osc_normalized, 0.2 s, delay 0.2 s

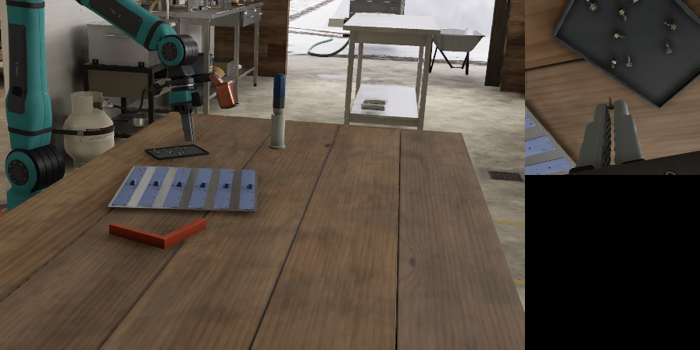R 549 -277 59, 14 -14 -98, 21 97 -11, 6. Base. Camera 667 -2103 502, 4 96 -29, 100 -3 3

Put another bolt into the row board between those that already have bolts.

[-0.060, -0.213, 0.002, 0.005, -0.217, 0.053, 1.00, 0.000, 0.000, 0.000]
